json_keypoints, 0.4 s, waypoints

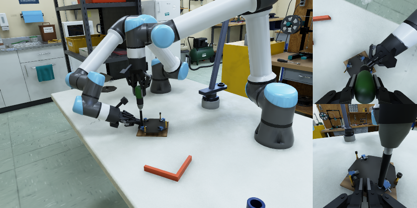R 471 -18 804, -85 28 -45, 33 94 -5, 6. L 467 18 968, 0 0 -100, 37 -93 0, 36. Camera 917 860 1295, -50 -78 -38, -83 55 -5
{"right": {"points": [572.4, -51.1, 857.9, 466.2, -30.0, 804.5, 475.0, -5.3, 803.2]}, "left": {"points": [466.3, 18.2, 1087.5, 477.2, -8.0, 967.6, 456.3, 44.1, 967.4]}}

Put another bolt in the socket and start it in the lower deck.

{"right": {"points": [571.7, -50.6, 854.3, 465.7, -30.9, 799.7, 475.1, -4.4, 798.2]}, "left": {"points": [466.5, 18.4, 1088.5, 475.5, -3.4, 968.6, 458.1, 39.6, 968.4]}}
